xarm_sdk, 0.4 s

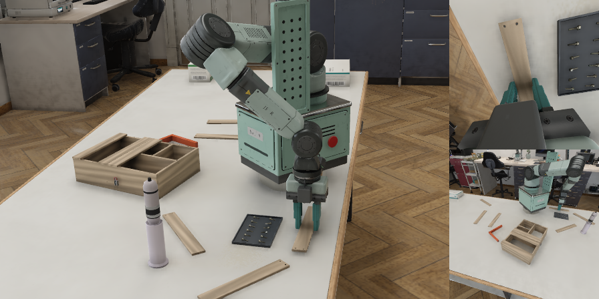R -275 158 21, 0 0 -100, 74 67 0, 34. Camera -1368 1002 772, 81 -46 -37, -51 -86 -5
arm.set_servo_cartesian([-274.8, 158.1, 20.7, 179.9, -0.1, 132.3])
arm.set_gripper_position(306)

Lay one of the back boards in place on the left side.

arm.set_servo_cartesian([-244.8, 190.9, 43.7, 179.9, -0.2, 131.8])
arm.set_gripper_position(243)
